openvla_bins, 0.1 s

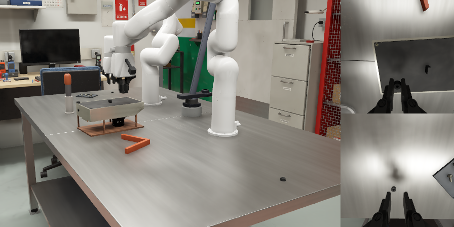R -381 -216 2388, 0 97 23, -86 12 -50, 25. L -205 -116 1621, 1 97 23, -85 13 -51, 14. Camera 439, 0 -97 -23

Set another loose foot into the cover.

128 136 136 127 129 129 71 129 128 143 129 129 129 13
